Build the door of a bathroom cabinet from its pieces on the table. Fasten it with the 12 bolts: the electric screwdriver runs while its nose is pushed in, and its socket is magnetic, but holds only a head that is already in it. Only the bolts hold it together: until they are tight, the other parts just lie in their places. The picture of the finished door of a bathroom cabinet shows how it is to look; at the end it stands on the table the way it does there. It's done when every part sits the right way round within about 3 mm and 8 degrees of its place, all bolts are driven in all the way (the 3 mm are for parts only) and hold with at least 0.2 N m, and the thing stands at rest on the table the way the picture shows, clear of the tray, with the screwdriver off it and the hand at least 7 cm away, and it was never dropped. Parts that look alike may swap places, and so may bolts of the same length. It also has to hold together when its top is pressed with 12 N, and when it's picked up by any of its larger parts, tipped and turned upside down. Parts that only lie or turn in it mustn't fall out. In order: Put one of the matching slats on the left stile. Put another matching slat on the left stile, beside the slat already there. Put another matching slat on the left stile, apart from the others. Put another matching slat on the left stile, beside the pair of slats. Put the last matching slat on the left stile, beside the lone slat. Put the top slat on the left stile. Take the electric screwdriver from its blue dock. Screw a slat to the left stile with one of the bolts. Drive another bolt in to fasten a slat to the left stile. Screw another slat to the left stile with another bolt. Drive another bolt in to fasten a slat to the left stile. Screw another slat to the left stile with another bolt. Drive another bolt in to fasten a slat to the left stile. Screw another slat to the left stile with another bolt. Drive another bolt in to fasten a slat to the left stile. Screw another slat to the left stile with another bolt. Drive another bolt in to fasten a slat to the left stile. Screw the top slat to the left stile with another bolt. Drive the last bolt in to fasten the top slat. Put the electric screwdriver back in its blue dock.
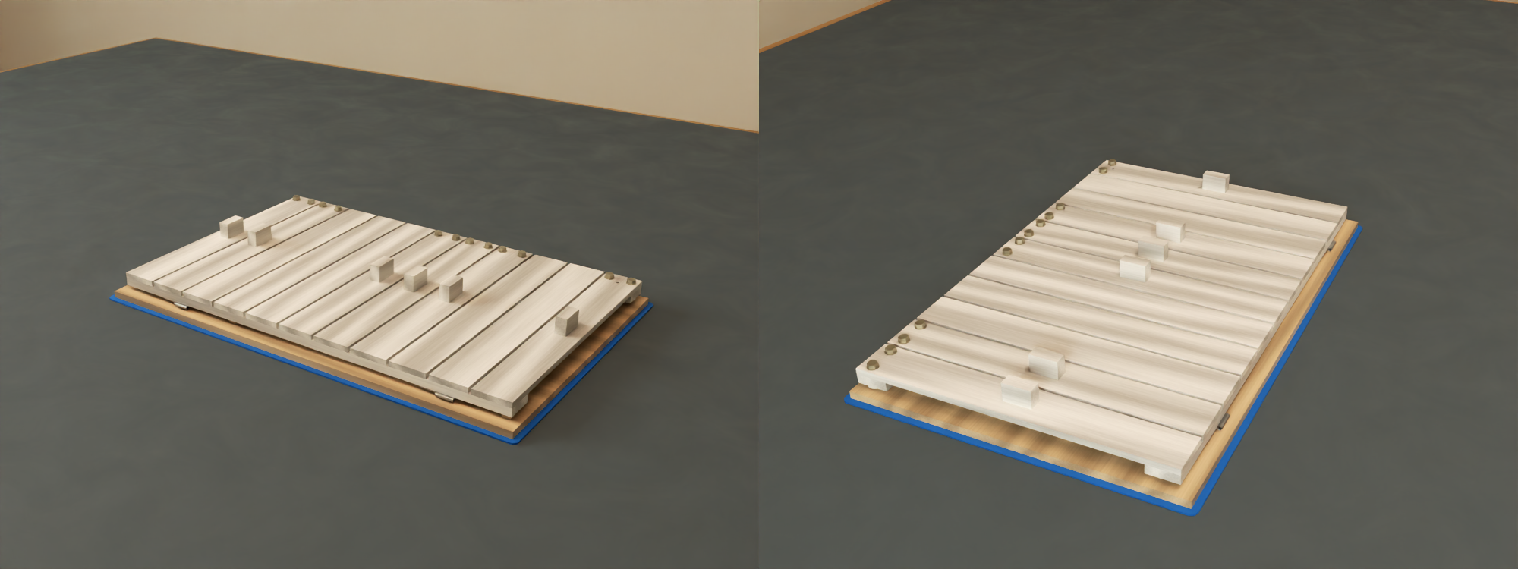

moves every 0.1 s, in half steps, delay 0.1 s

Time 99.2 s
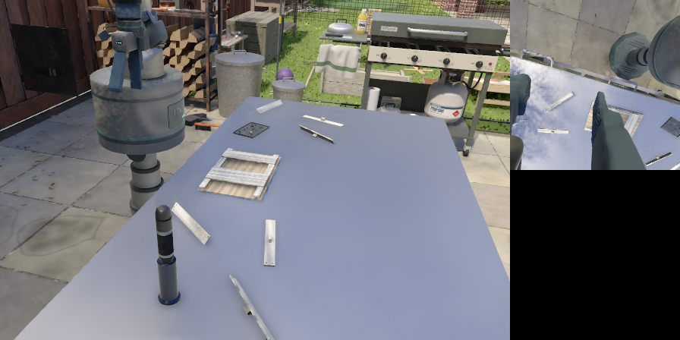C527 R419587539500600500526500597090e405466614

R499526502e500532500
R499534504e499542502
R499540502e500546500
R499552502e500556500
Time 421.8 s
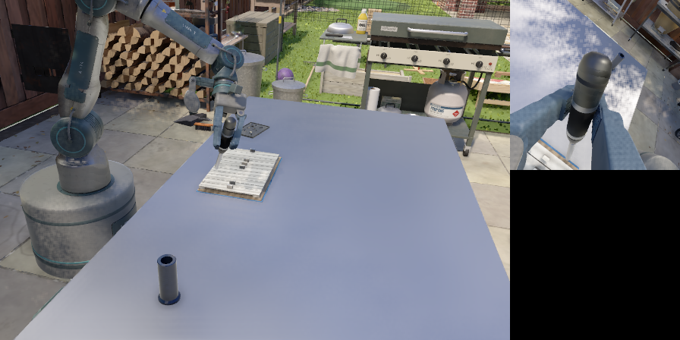C527 R481615505496570428402482487027e399526547

R523524605515498507500
R520526603515498505500
R520528601515500505500
R522528602515500505500
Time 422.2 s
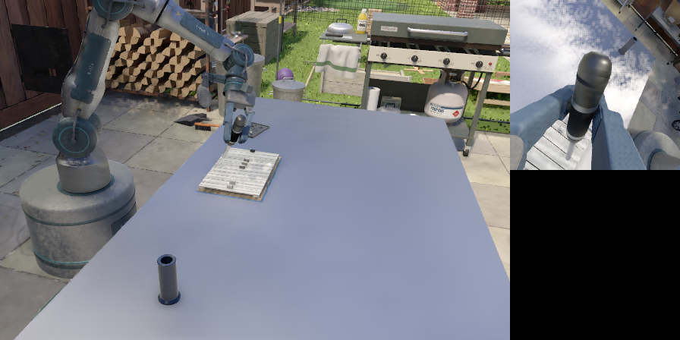C527 R487620527494576435404479484027e407529553

R525528603515498507500
R527528603517498507500
R528530605517498507500
R528532606517498506500
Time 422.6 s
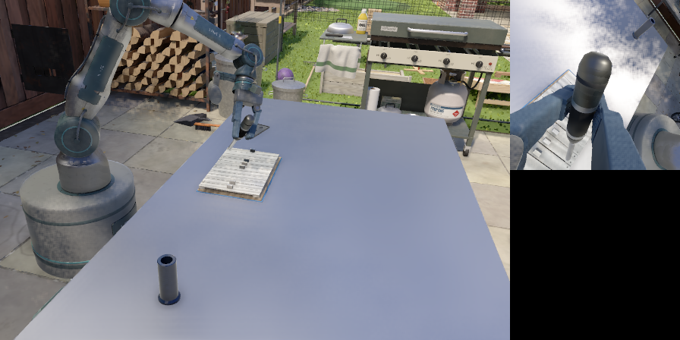C527 R492626549491582443405476481027e415534560

R528532602519498508500
R524528589519498508500
R518528569517500508500
R512528550515500505500
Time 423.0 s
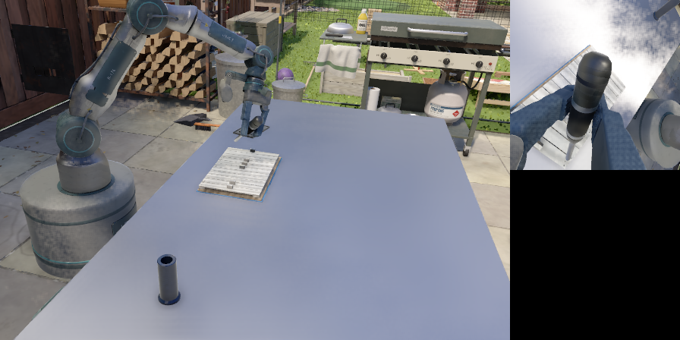C527 R498633570486587453407472476027e425541567

R510524531512500503500
R505514513508500502500
R502504502
hold
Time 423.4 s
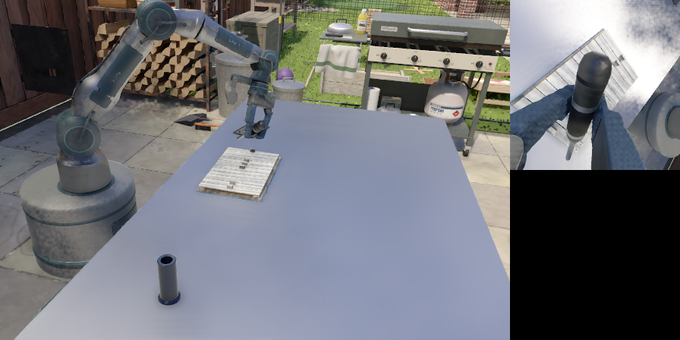C527 R500638577484590459408471474027e429544570

R498496500
hold
hold
hold
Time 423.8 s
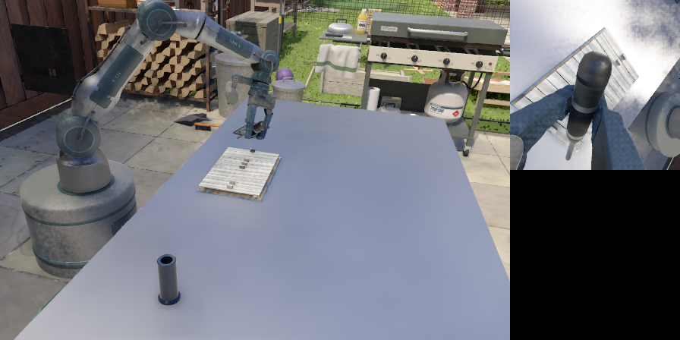C527 R500639577483590460408471473027e429544570

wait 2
B500505500
B500515500
B500529501
B500542501
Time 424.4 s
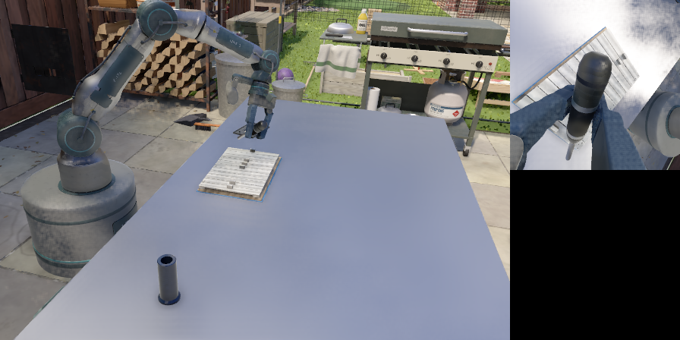C527 R501638579484590460408472473027e430544572

B500552501
B500560502
B500565502
B500567502
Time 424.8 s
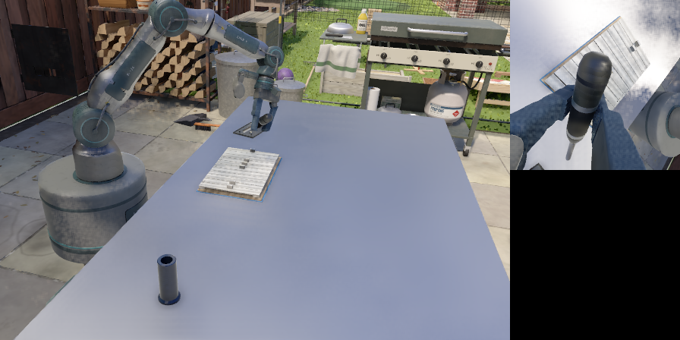C527 R506639599484590460408471473027e435544592

B500566502
B501562502
B501555501
B500546501
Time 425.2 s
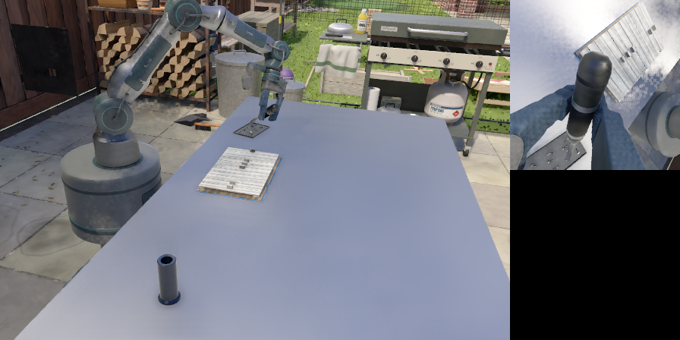C527 R513639626484590460408471473027e442544618

B500534501
B500521501
hold
hold
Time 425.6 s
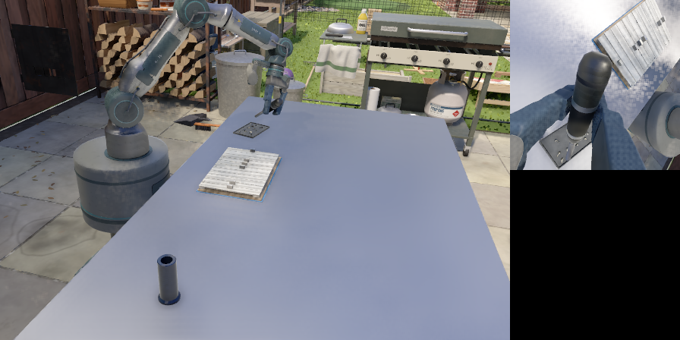C527 R517639641484590459408471472027e446544632

R498496498502500498500
hold
hold
hold
